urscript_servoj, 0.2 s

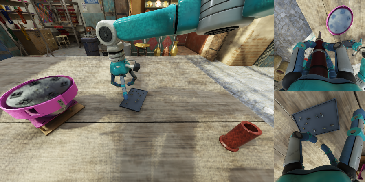R joints 70 19 -72 64 72 -89 -20, 501 -99 66, -7 -14 -99, 20 97 -15, 17, tips 0 -16 110, 93 0 111, 0 15 109, -93 0 111. L joints 137 78 -115 115 -53 82 52, 371 272 410, 0 0 -100, 100 0 0, 23, tips 0 19 122, 20 0 123, 0 -17 122, -16 0 123. Torso joints 467. Base. Head -20 38. Camera 158 -29 312, 74 -27 -62, -34 -94 0
servoj([1.2251, 0.3366, -1.2629, 1.1159, 1.2594, -1.5598, -0.3568]) # right
rq_move(220) # right
set_thumb([0.000, -0.016, 0.110]) # right
set_index([0.093, 0.000, 0.111]) # right
set_middle([0.000, 0.015, 0.109]) # right
set_ring([-0.093, 0.000, 0.111]) # right
servoj([2.3854, 1.3543, -2.0030, 2.0115, -0.9281, 1.4246, 0.8992]) # left
rq_move(209) # left
set_thumb([0.000, 0.019, 0.122]) # left
set_index([0.020, 0.000, 0.123]) # left
set_middle([0.000, -0.017, 0.122]) # left
set_ring([-0.016, 0.000, 0.123]) # left
set_torso([0.467])
set_base([0.000, 0.000, 0.0000])
set_head([-0.3495, 0.6679])

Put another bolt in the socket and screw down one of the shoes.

servoj([1.1637, 0.3799, -1.2048, 1.1712, 1.2086, -1.5384, 0.0726]) # right
rq_move(227) # right
set_thumb([0.000, -0.014, 0.110]) # right
set_index([0.088, 0.000, 0.115]) # right
set_middle([0.000, 0.014, 0.109]) # right
set_ring([-0.089, 0.000, 0.115]) # right
servoj([2.3872, 1.3539, -2.0021, 2.0105, -0.9269, 1.4267, 0.8996]) # left
rq_move(239) # left
set_thumb([0.001, -0.007, 0.106]) # left
set_index([-0.016, 0.007, 0.097]) # left
set_middle([0.007, 0.009, 0.105]) # left
set_ring([0.014, 0.008, 0.102]) # left
set_base([0.000, 0.000, -0.0005])
set_head([-0.3479, 0.6678])
